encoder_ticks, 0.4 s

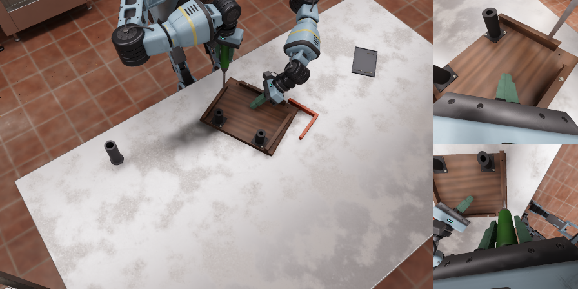R joints 124 39 -86 122 -82 94 -41, 403 -135 969, -1 0 -100, -82 -58 1, 36. L joints 99 6 -90 55 -59 59 -97, 543 -93 792, -24 -69 -69, -81 53 -25, 0. Torso joints 390. Base. Camera 1117 -696 1961, -39 29 -88, 59 81 1
3454,2487,1074,3440,1110,3121,1578,36,3169,2122,1026,2677,1382,2715,939,0,390,0,0,2048

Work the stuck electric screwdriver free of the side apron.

3440,2498,1089,3445,1106,3130,1378,36,3162,2112,1013,2658,1371,2716,938,0,389,0,0,2048
